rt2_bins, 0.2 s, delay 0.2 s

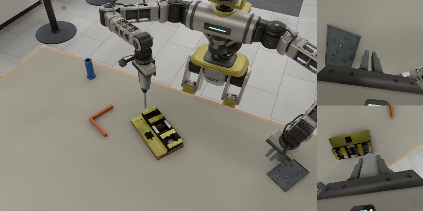R 398 -199 978, 0 0 -100, -50 -87 0, 38. L 412 369 834, -6 -22 -97, -33 -92 22, 9. Base. Camera 1163 249 1799, -61 -30 -74, -45 89 0

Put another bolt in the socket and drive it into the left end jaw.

0 128 128 128 128 128 128 191 129 149 117 139 126 157 232 128 128 128
